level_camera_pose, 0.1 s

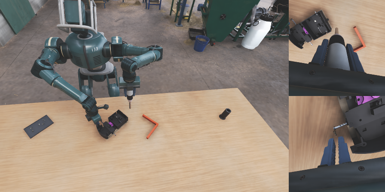R -265 825 465, 1 100 0, 63 0 -78, 8. L -48 611 541, 0 100 0, 99 0 14, 37. Base. Camera 863, 5 75 65, 100 -6 0
R434706366501600500563500422008 L488653385500600500599500514037 B500500500

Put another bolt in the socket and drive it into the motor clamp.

R434710366501600500563500422009 L488652385500600500599500514000
